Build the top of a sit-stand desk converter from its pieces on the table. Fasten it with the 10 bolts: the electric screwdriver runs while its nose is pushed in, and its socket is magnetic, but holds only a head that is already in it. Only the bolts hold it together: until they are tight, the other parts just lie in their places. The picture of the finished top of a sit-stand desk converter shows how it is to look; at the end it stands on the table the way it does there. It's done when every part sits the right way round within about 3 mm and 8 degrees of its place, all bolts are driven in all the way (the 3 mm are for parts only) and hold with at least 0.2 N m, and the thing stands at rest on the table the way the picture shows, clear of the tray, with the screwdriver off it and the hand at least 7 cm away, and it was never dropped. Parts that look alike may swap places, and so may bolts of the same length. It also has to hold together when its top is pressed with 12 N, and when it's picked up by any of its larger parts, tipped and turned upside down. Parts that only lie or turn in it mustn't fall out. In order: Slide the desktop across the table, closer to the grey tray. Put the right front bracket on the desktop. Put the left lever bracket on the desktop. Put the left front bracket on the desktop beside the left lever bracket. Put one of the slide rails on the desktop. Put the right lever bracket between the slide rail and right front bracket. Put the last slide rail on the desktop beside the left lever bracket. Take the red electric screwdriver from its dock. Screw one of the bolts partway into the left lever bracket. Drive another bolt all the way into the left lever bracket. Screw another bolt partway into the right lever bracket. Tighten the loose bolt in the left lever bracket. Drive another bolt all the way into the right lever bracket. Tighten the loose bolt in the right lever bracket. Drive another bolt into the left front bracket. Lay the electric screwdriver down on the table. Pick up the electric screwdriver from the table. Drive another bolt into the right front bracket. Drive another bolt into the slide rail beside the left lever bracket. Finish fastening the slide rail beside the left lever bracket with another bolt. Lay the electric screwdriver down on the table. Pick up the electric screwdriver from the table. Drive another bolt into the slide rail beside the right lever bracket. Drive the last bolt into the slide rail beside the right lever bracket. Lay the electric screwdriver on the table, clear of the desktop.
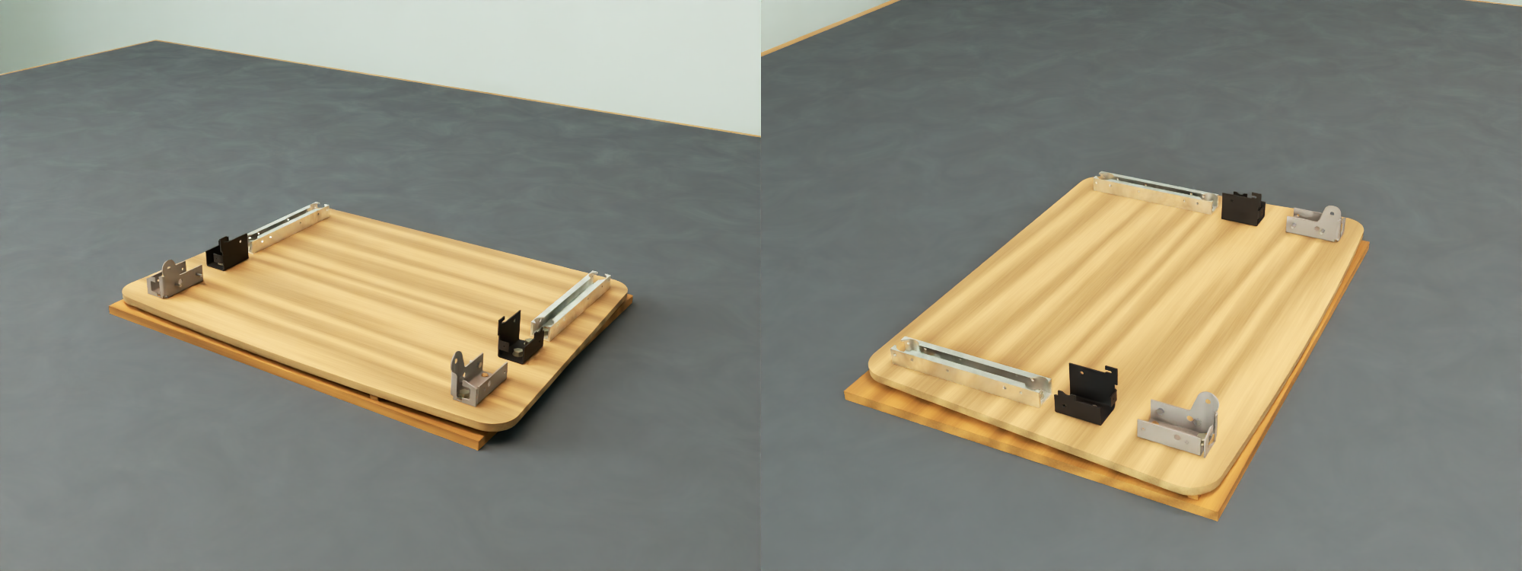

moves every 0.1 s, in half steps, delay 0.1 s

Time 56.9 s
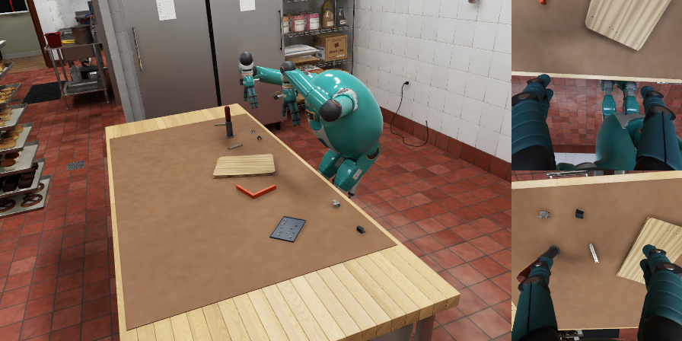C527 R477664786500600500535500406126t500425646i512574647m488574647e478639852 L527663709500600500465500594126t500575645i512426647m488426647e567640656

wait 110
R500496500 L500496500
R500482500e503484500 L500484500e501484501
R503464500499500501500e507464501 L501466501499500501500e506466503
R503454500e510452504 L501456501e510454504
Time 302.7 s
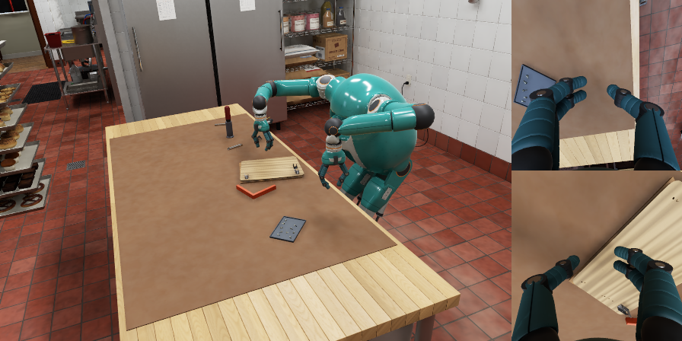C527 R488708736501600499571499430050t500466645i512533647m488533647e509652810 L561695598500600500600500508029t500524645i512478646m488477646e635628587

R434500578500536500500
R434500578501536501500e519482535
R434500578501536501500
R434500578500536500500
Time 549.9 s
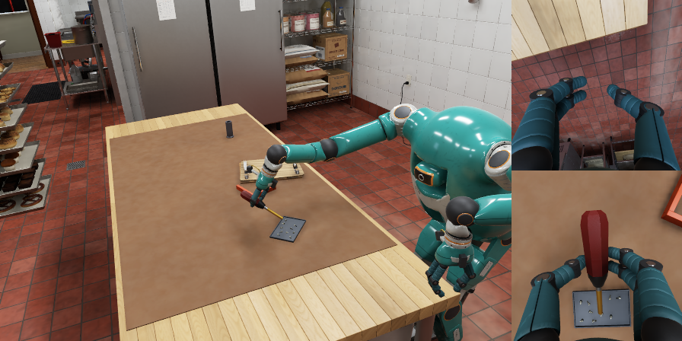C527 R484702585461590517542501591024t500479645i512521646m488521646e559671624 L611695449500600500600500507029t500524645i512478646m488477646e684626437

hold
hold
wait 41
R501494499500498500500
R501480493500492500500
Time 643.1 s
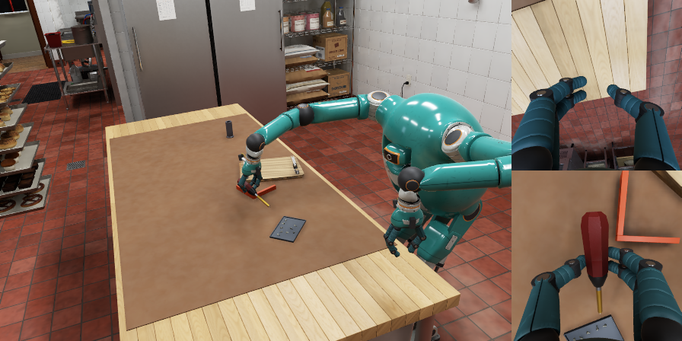C527 R477705621481596522576500565024t500479645i512521646m488521646e539643662 L596695491500600500600500507029t500524645i512478646m488477646e669626479

R536488555500562500500
R541500563500572500500
R544502561500576500500
R547500555499578499500
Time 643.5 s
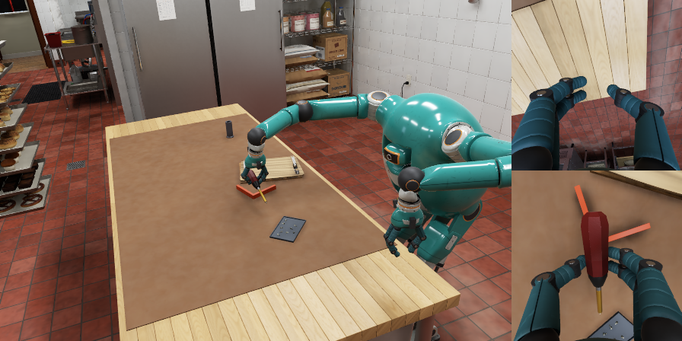C527 R485703632492596528597501524024t500479645i512521646m488521646e539644673 L596695491500600500600500507029t500524645i512478646m488477646e669626479

R548498548500578497500e504498547
R548498542501578499500
R545496537501580499500
R544496529501580499500
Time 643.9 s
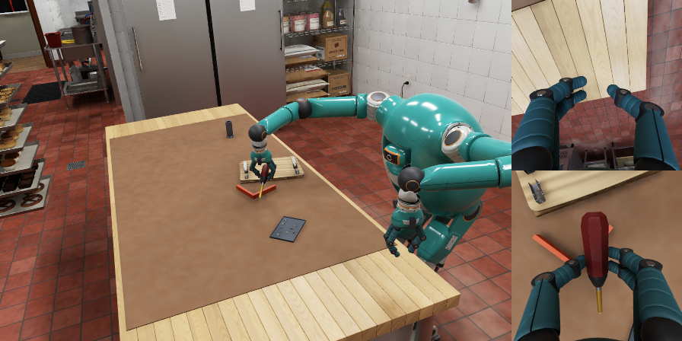C527 R496703643510596527594500466024t500479645i512521646m488521646e540644683 L596695491500600500600500507029t500524645i512478646m488477646e669626479

R545496525500578497500
R551490520504576493500e510492538
R557482520508574486500e510476532
R558476515510572482500
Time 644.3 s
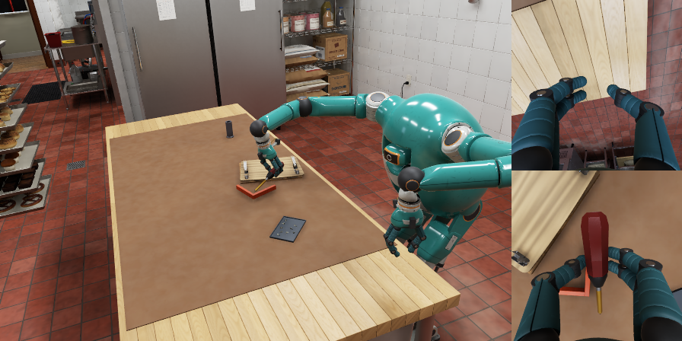C527 R507702648527594519559499420024t500479645i512521646m488521646e542642692 L596695491500600500600500507029t500524645i512478646m488477646e669626479

R558476512510570479500
R551478503506564477500
R542478491503560477500e510494527
R534480483501558479500
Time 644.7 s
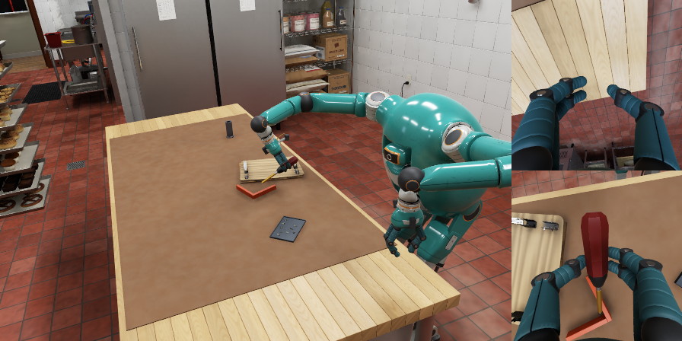C527 R519697649548588504512498401024t500479645i512521646m488521646e545641699 L596695491500600500600500507029t500524645i512478646m488477646e669626479

R530480479500556480500
R524482476497554483500
R515484473494552483500
R504484470494550483500
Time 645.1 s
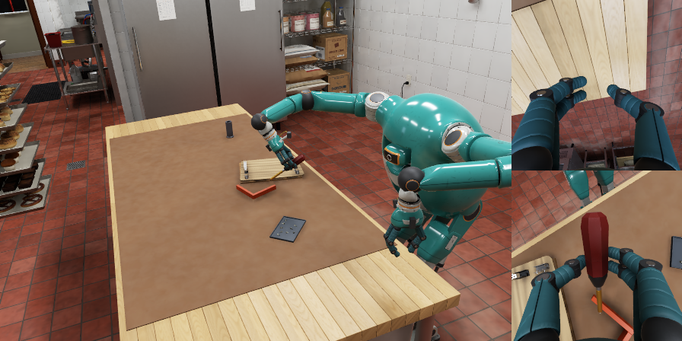C527 R525693643557580482471499404024t500479645i512521646m488521646e548642705 L596695491500600500600500507029t500524645i512478646m488477646e669626479

R494484469493546484500
R490486468490546487500
R487488468490546487500
R483488472490544487500
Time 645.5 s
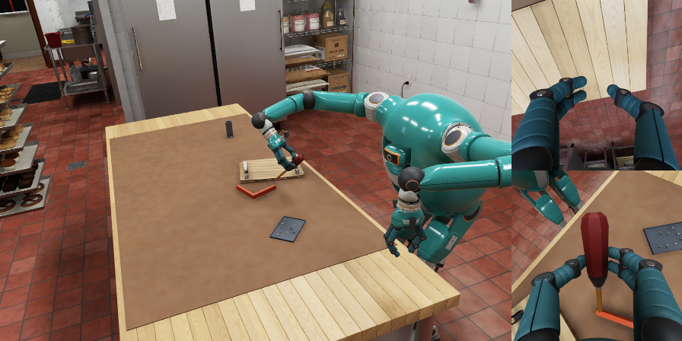C527 R524690636554572457439499421024t500479645i512521646m488521646e550643709 L596695491500600500600500507029t500524645i512478646m488477646e669626479

R477488475490544490500
R467488479489542492500
R460490483487540493500
R455490486486540494500
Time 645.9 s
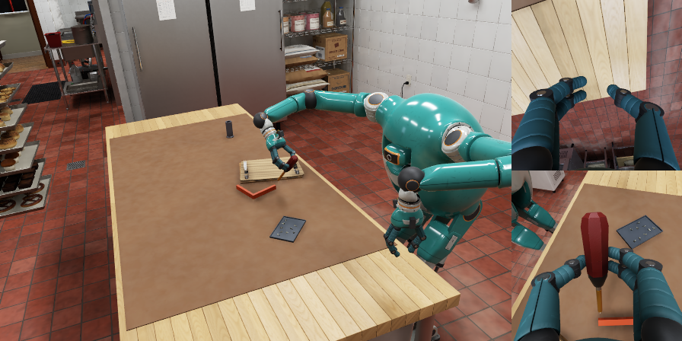C527 R518687630542564435417499445024t500479645i512521646m488521646e553644714 L596695491500600500600500507029t500524645i512478646m488477646e669626479

R456490487487540496500
R458492489487540493500
R460490492484536493500
R475490500480526494500
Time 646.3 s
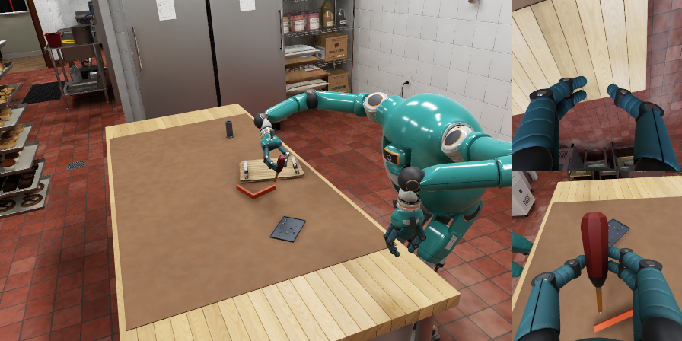C527 R508685627523555419404500472024t500479645i512521646m488521646e555645717 L596695491500600500600500507029t500524645i512478646m488477646e669626479

R489488511477516494500e521526524
R500488523475508494500
R504490527473504496500e524540524
R507492530473502496500
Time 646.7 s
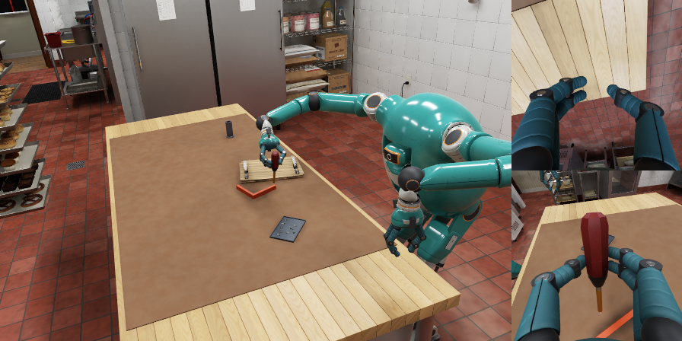C527 R505682630516539409401500483024t500479645i512521646m488521646e560652722 L596695491500600500600500507029t500524645i512478646m488477646e669626479

R510494532473500496500e524544518
R509492537473500496500e524548515
R510498544472500494500e526552514
R513498552472500494500e533554515
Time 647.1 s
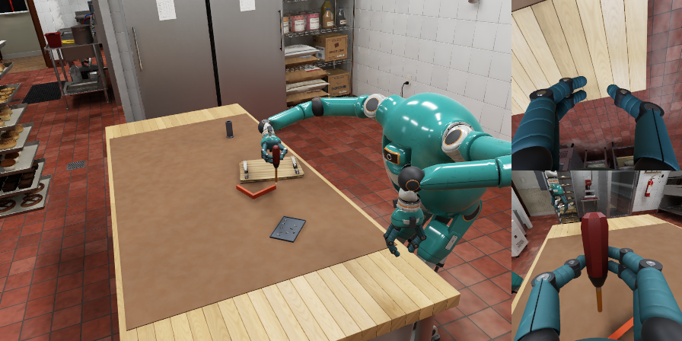C527 R507680637516519403401500484024t500479645i512521646m488521646e566662726 L596695491500600500600500507029t500524645i512478646m488477646e669626479

R516496564472502494500e541558518
R526500579480508497500i500483494
R537500590489514500500
R544496595494518500500e591520553
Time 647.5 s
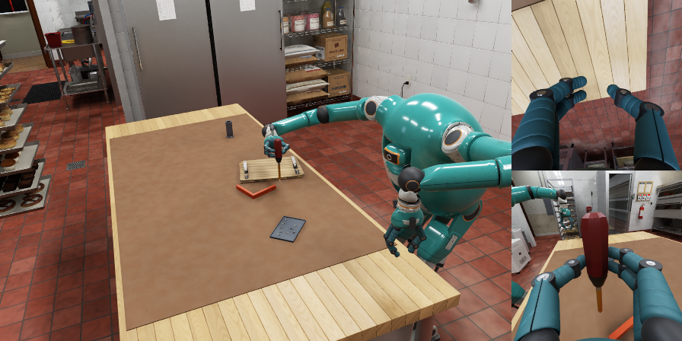C527 R512680652512502401401500488024t500479645i512521646m488521646e578670734 L596695491500600500600500507029t500524645i512478646m488477646e669626479

R546498596499518499500e595528546
R544498597500518500500e594532536
R544498597500518500500e591538522
R543496596499516501500e583544510
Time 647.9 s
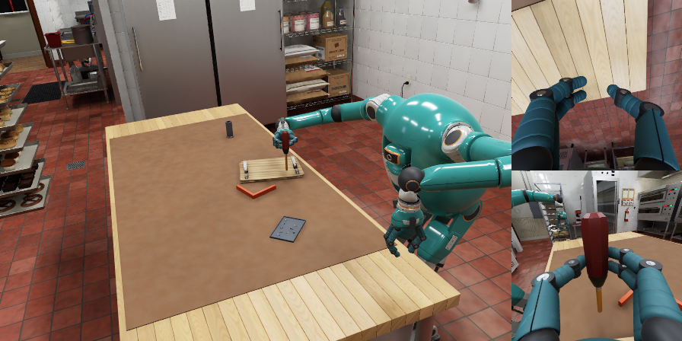C527 R521680674497501400400500503024t500479645i512521646m488521646e600677743 L596695491500600500600500507029t500524645i512478646m488477646e669626479

R540500590499516501500e572550498
R531504576499514499500e557550491
R526502559499512499500e540540486
R517510537
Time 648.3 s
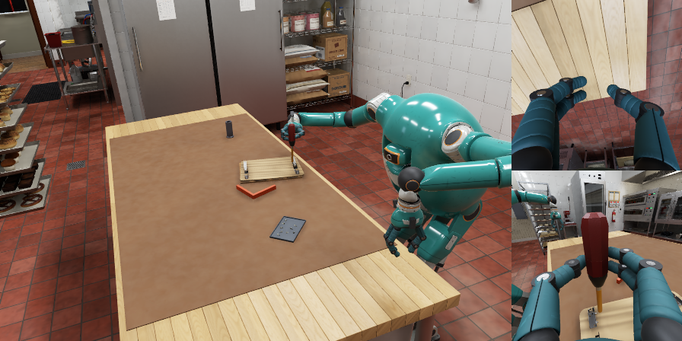C527 R529680692485500401401500515024t500479645i512521646m488521646e613686742 L596695491500600500600500507029t500524645i512478646m488477646e669626479

R507514518500502500500
R501514507
hold
hold
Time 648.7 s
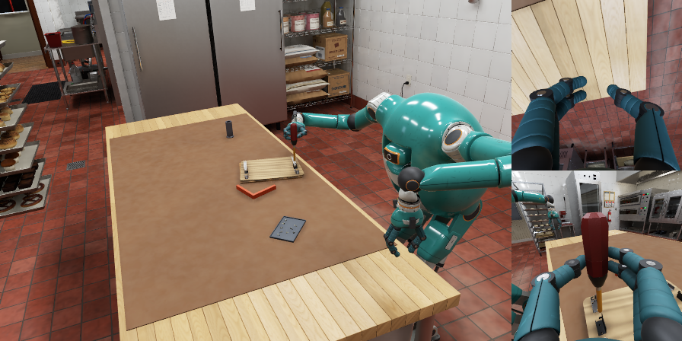C527 R531682696483500401401500517024t500479645i512521646m488521646e614687741 L596695491500600500600500507029t500524645i512478646m488477646e669626479

hold
hold
hold
hold
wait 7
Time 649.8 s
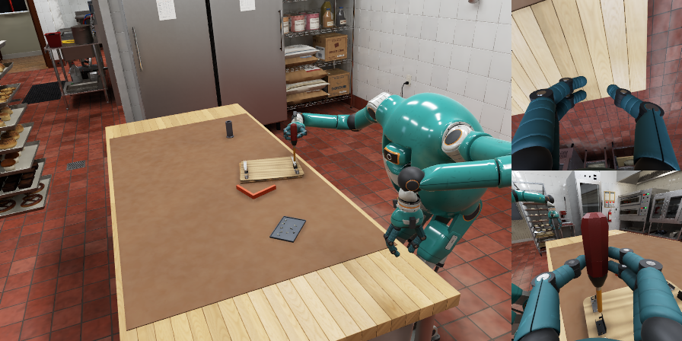C527 R531682696483500401401500517024t500479645i512521646m488521646e614687741 L596695491500600500600500507029t500524645i512478646m488477646e669626479

hold
hold
hold
hold
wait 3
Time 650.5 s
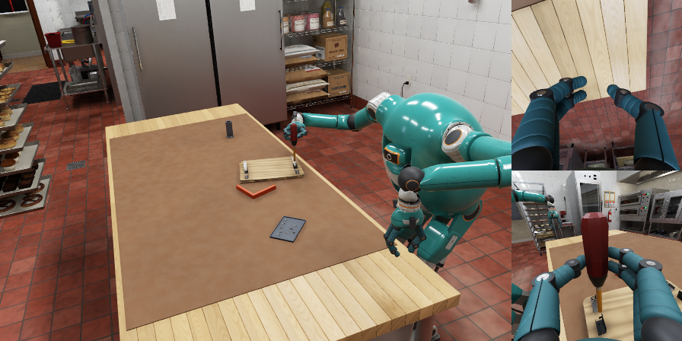C527 R531682696483500401401500517024t500479645i512521646m488521646e614687741 L596695491500600500600500507029t500524645i512478646m488477646e669626479

hold
hold
hold
hold
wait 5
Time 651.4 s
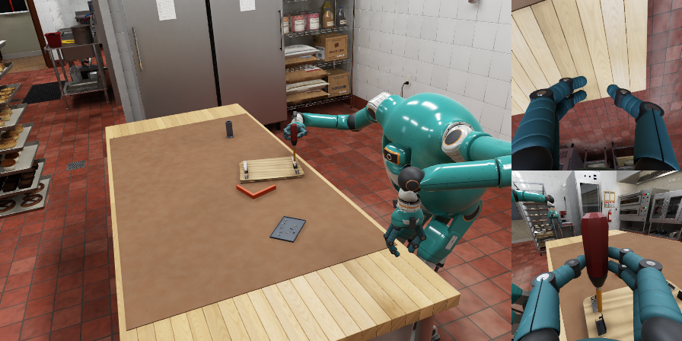C527 R531682696483500401401500517024t500479645i512521646m488521646e614687741 L596695491500600500600500507029t500524645i512478646m488477646e669626479

hold
hold
hold
hold
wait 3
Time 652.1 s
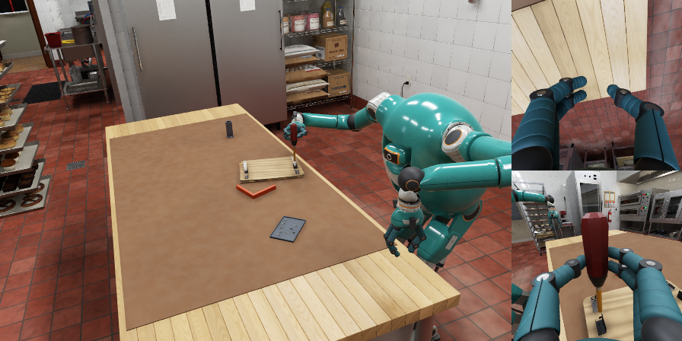C527 R531682696483500401401500517024t500479645i512521646m488521646e614687741 L596695491500600500600500507029t500524645i512478646m488477646e669626479

hold
hold
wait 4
R501502501503500500500
R504508504507500499500
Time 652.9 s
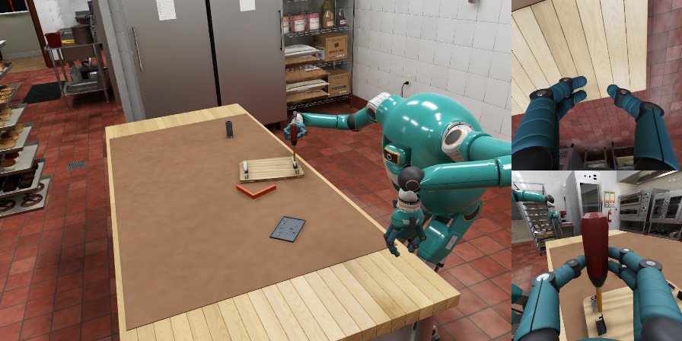C527 R531682696483501401401500517024t500479645i512521646m488521646e614687741 L596695491500600500600500507029t500524645i512478646m488477646e669626479

R507516504
R504524501503500500500
R500526500
R499520501
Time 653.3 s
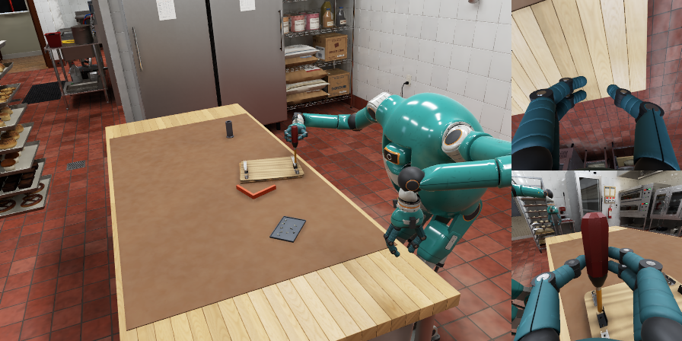C527 R532687697483504402401500517024t500479645i512521646m488521646e615688741 L596695491500600500600500507029t500524645i512478646m488477646e669626479

R500510500
hold
hold
hold
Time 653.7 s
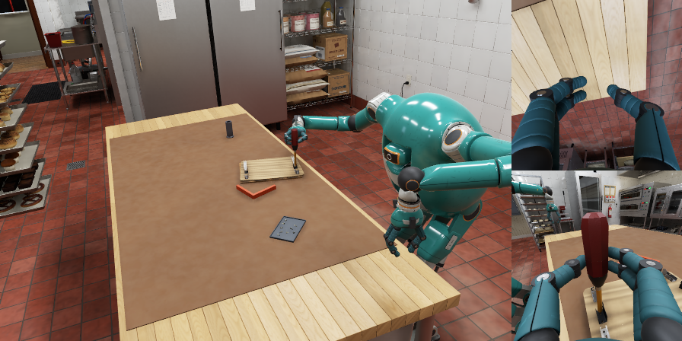C527 R532689697483504402401500517024t500479645i512521646m488521646e615688740 L596695491500600500600500507029t500524645i512478646m488477646e669626479

hold
hold
hold
hold
hold
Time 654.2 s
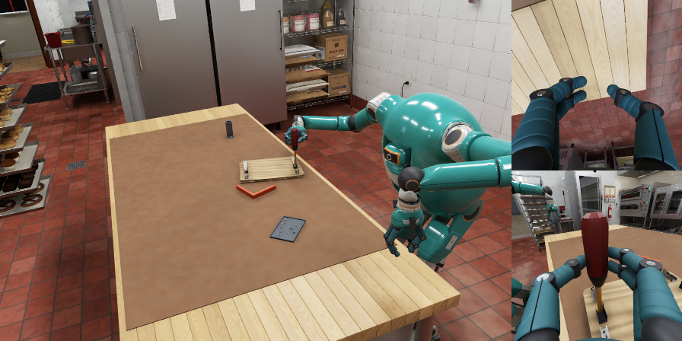C527 R532689697483504402401500517024t500479645i512521646m488521646e615688740 L596695491500600500600500507029t500524645i512478646m488477646e669626479

hold
hold
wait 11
R500500500
R501502501
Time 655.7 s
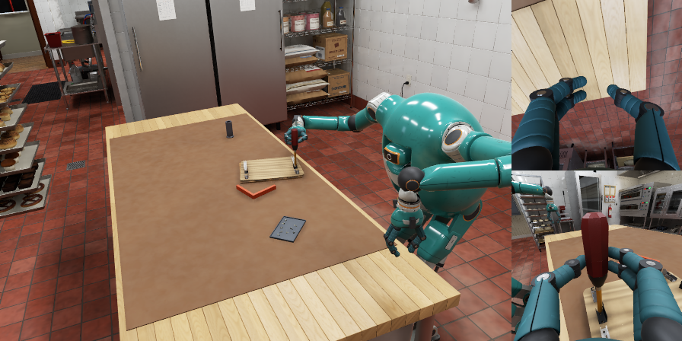C527 R532689697483504402401500517024t500479645i512521646m488521646e615688740 L596695491500600500600500507029t500524645i512478646m488477646e669626479

hold
R501502501
R500502500
R500502500
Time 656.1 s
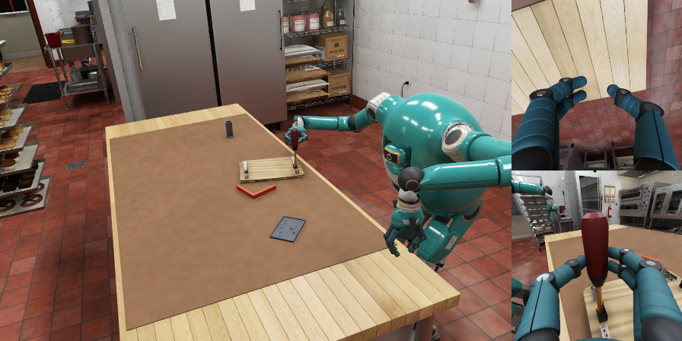C527 R532690697483504402401500517024t500479645i512521646m488521646e615689740 L596695491500600500600500507029t500524645i512478646m488477646e669626479

R500502500
R500504500
hold
R501502499
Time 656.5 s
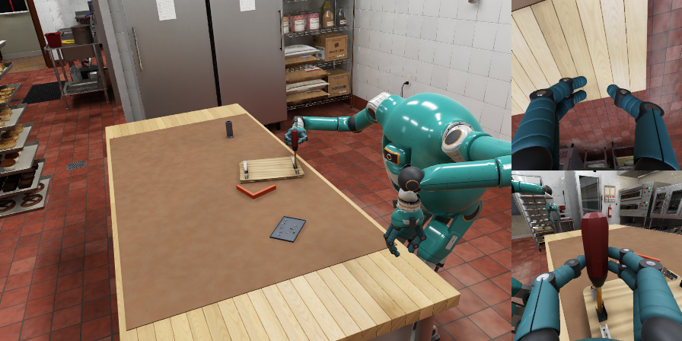C527 R532690697483504402401500517024t500479645i512521646m488521646e615689740 L596695491500600500600500507029t500524645i512478646m488477646e669626479

R501502499
R500502500
R500502500
R500502500
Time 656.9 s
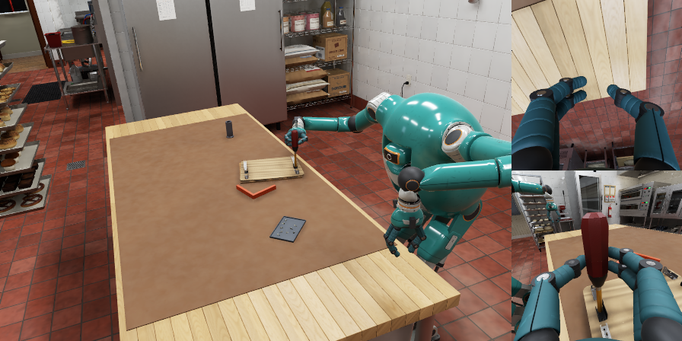C527 R532691697483504402401500517024t500479645i512521646m488521646e615689740 L596695491500600500600500507029t500524645i512478646m488477646e669626479

R500504500
hold
R500502500
R500504500
R500498500
hold
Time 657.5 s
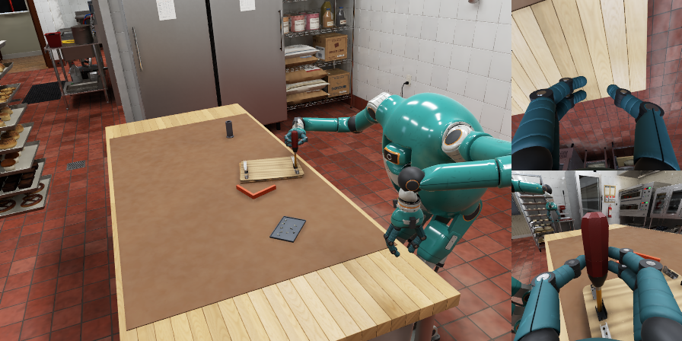C527 R532692697483504402401500517024t500479645i512521646m488521646e615690740 L596695491500600500600500507029t500524645i512478646m488477646e669626479

hold
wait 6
R500500500
R501502501
R501504501
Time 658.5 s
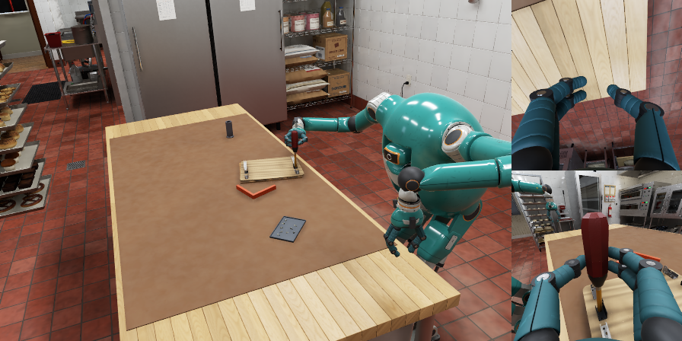C527 R532692697483504402401500517024t500479645i512521646m488521646e615689740 L596695491500600500600500507029t500524645i512478646m488477646e669626479

R500506500
R500508500
R500510500
R500510500
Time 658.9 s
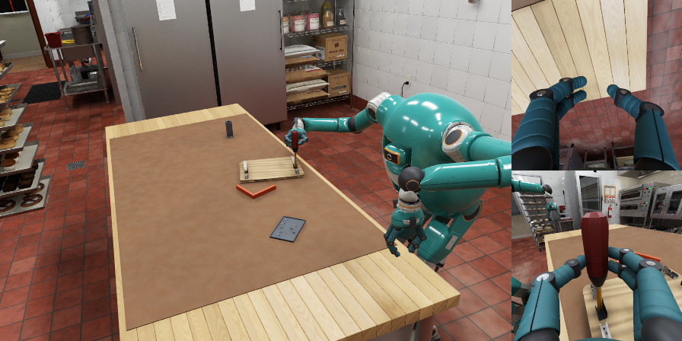C527 R532692697483504401401499517024t500479645i512521646m488521646e615690739 L596695491500600500600500507029t500524645i512478646m488477646e669626479

hold
R500508500
hold
R500508500
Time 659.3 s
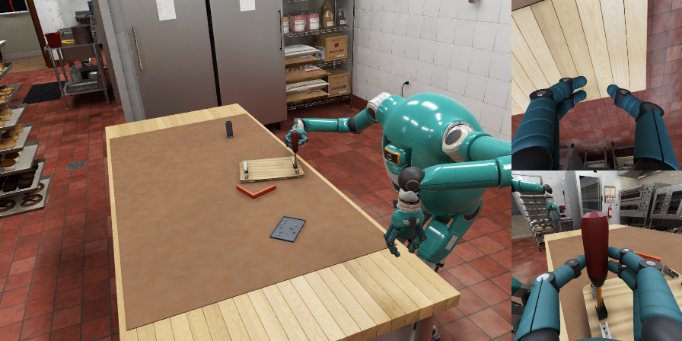C527 R532692697483504401401499517024t500479645i512521646m488521646e615690739 L596695491500600500600500507029t500524645i512478646m488477646e669626479

hold
hold
hold
hold
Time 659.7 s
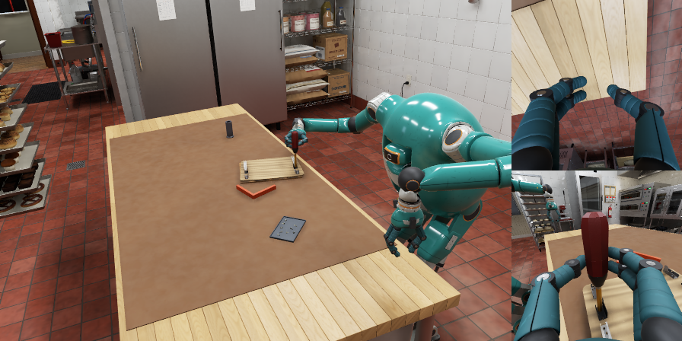C527 R532693697483504401401499517024t500479645i512521646m488521646e615690739 L596695491500600500600500507029t500524645i512478646m488477646e669626479

hold
hold
hold
hold
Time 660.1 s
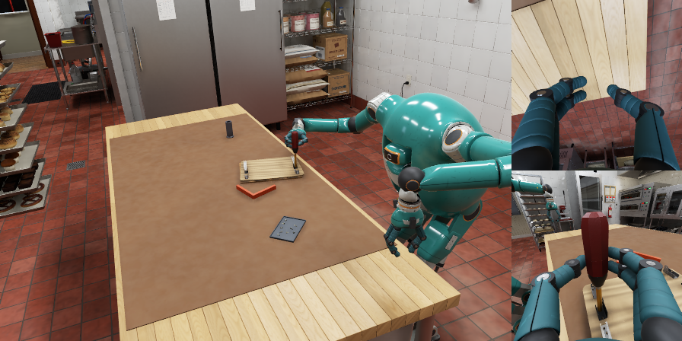C527 R532693697483504401401499517024t500479645i512521646m488521646e615690739 L596695491500600500600500507029t500524645i512478646m488477646e669626479

R499504501
R499502501
R500498500
R500498500
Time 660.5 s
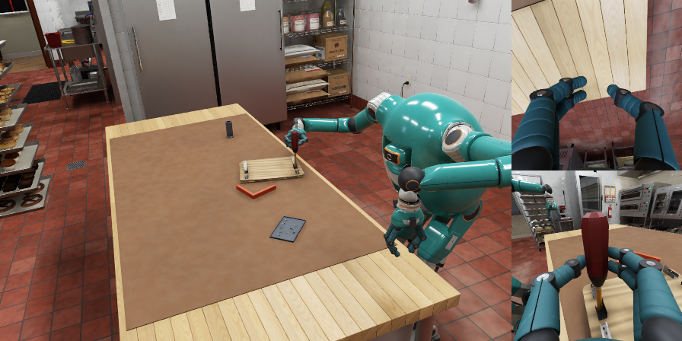C527 R532692697483504401401499517024t500479645i512521646m488521646e615690739 L596695491500600500600500507029t500524645i512478646m488477646e669626479

hold
R500500500
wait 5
R500498500
R500488500
R500476500
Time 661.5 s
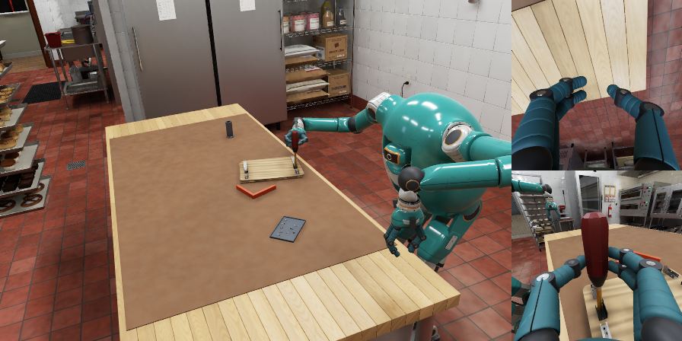C527 R532692697483504402401500517024t500479645i512521646m488521646e615690740 L596695491500600500600500507029t500524645i512478646m488477646e669626479

R500470500
R500478500
R500488500
hold
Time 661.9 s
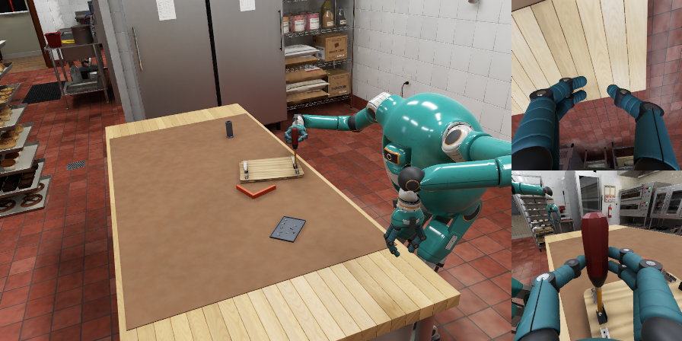C527 R532687697483504402401500517024t500479645i512521646m488521646e615688741 L596695491500600500600500507029t500524645i512478646m488477646e669626479

R500498500
hold
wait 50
R500492500
R500472500
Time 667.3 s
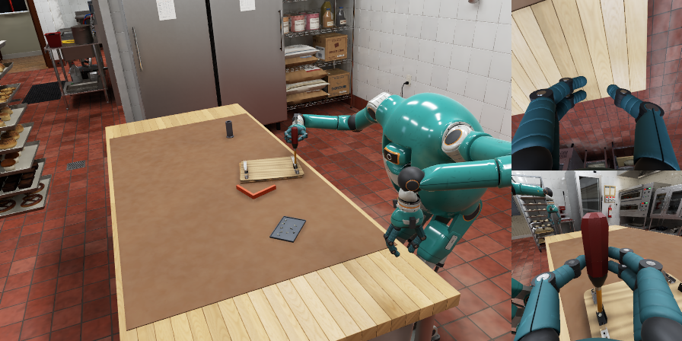C527 R532686697483504402401500517024t500479645i512521646m488521646e615688741 L596695491500600500600500507029t500524645i512478646m488477646e669626479

R500454500
R500452500e497492503
R500462500e494504497
R500480500
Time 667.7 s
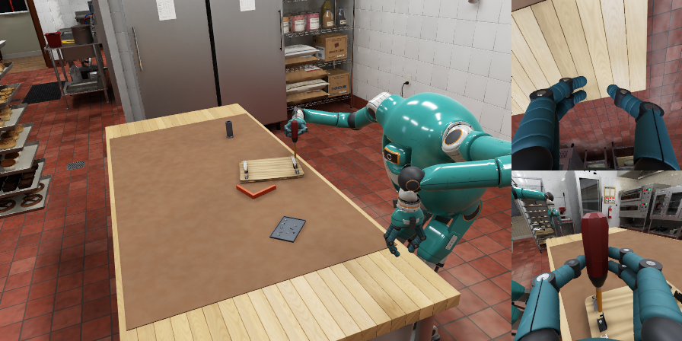C527 R532677697483504402401500517024t500479645i512521646m488521646e614686741 L596695491500600500600500507029t500524645i512478646m488477646e669626479

hold
hold
hold
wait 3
B500501500
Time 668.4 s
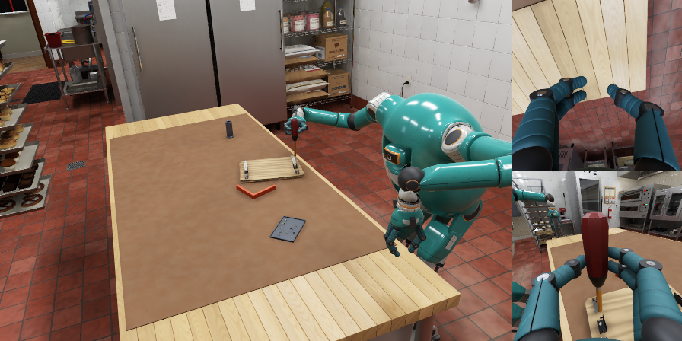C527 R532676697483504402401500517024t500479645i512521646m488521646e614687741 L596695491500600500600500507029t500524645i512478646m488477646e669626479

B500505500
B500512500
B500519500
B500525500
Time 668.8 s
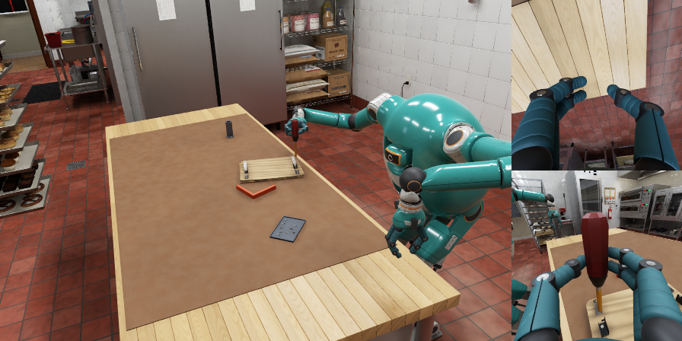C527 R533677693483504402401500517024t500479645i512521646m488521646e616687737 L597695487500600500600500507029t500524645i512478646m488477646e670626474

B500529500
B499532500
B499532500
B500531500
